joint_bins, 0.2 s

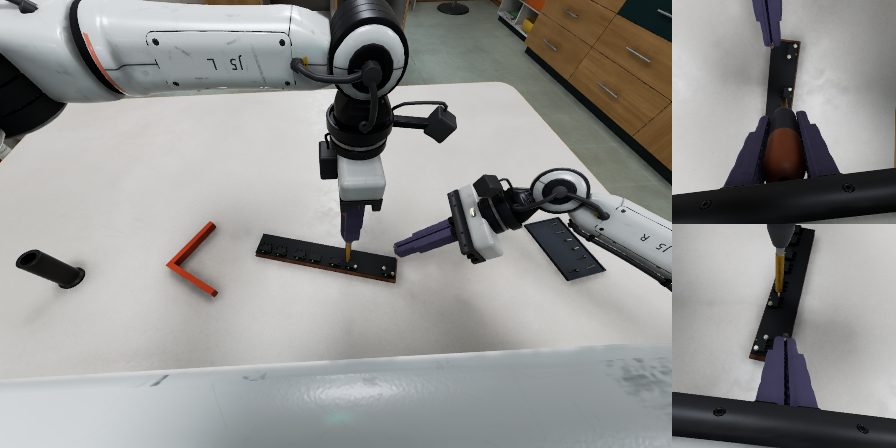R joints 24 63 -39 116 -84 61 -49, 381 -151 63, 6 69 -72, 99 -14 -6, 2. L joints 98 7 -92 97 -82 88 0, 378 -41 168, 0 0 -100, -100 0 0, 32. Torso joints 325. Base. Camera 141 -4 522, 56 -3 -83, -5 -100 0

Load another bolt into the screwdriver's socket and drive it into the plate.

127 118 122 125 119 124 120 0 128 128 128 128 128 128 128 44 128 128 128 128
